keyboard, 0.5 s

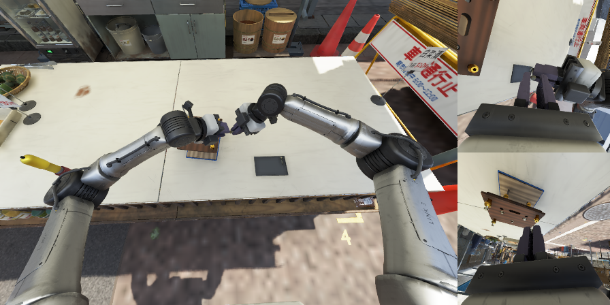R 30 464 329, -54 84 -1, 38 24 -89, 4. L -21 435 311, 64 63 45, 67 -74 8, 15. Base. Head -2 63. Camera 671, 0 89 45, 100 0 0

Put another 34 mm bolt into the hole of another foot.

R> x1 L> d8 f6 w6
